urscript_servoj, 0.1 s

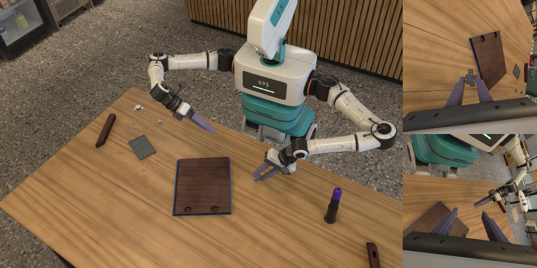R joints 101 54 -85 96 -41 83 -114, 412 -126 312, -23 67 -71, 42 72 55, 73. L joints 90 63 -102 126 -92 44 -100, 405 105 112, 19 -56 -81, 25 -77 59, 32. Torso joints 317. Base. Camera 1304 521 1479, -54 -41 -74, -52 85 -10
servoj([1.7711, 0.9484, -1.4844, 1.6688, -0.7175, 1.4556, -1.9966]) # right
rq_move(110) # right
servoj([1.5666, 1.0921, -1.7886, 2.2033, -1.6073, 0.7670, -1.7461]) # left
rq_move(192) # left
set_torso([0.317])
set_base([0.000, 0.000, 0.0000])

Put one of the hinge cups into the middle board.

servoj([1.6460, 1.0410, -1.5407, 1.6675, -0.5682, 1.3715, -2.1208]) # right
servoj([1.4731, 1.1404, -1.7778, 2.2787, -1.6743, 0.5229, -1.8551]) # left
rq_move(255) # left
set_base([0.000, 0.000, 0.0002])
